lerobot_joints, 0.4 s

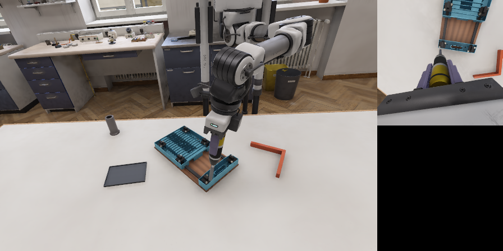R joints -27 100 93 71 73 86 71, 850 -132 203, -3 -15 -99, -91 42 -4, 33. Torso joints 634. Base. Camera 1264 -155 573, -81 -9 -58, -5 100 -8
{"j1.pos": -26.6, "j2.pos": 99.8, "j3.pos": 92.7, "j4.pos": 71.0, "j5.pos": 72.7, "j6.pos": 85.8, "j7.pos": 70.8, "grip.pos": 30, "t1.pos": 634.3, "forward.pos": 0.0, "left.pos": 0.0, "turn_left.pos": 0.0}

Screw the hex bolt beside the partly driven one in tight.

{"j1.pos": -25.4, "j2.pos": 100.4, "j3.pos": 94.4, "j4.pos": 74.3, "j5.pos": 75.0, "j6.pos": 84.2, "j7.pos": 66.6, "grip.pos": 22, "t1.pos": 634.4, "forward.pos": 0.0, "left.pos": -0.1, "turn_left.pos": 0.0}
